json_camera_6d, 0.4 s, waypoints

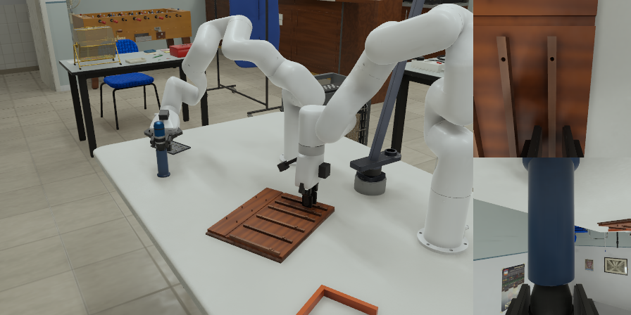R -267 -60 1606, -5 61 -79, 100 -1 -6, 42. L 219 121 1370, 3 92 38, 58 -32 74, 20. Camera 688, -3 -92 -39
{"right": {"position": [-0.267, -0.060, 1.606], "rotation": [0.041, 0.793, 0.607, 0.998, -0.005, -0.061], "gripper": 0.042}, "left": {"position": [0.219, 0.121, 1.370], "rotation": [-0.811, -0.201, 0.550, 0.584, -0.323, 0.744], "gripper": 0.020}}

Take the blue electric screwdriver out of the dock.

{"right": {"position": [-0.267, -0.060, 1.606], "rotation": [0.041, 0.793, 0.608, 0.998, -0.005, -0.061], "gripper": 0.000}, "left": {"position": [0.219, 0.121, 1.370], "rotation": [-0.811, -0.200, 0.550, 0.584, -0.324, 0.744], "gripper": 0.020}}
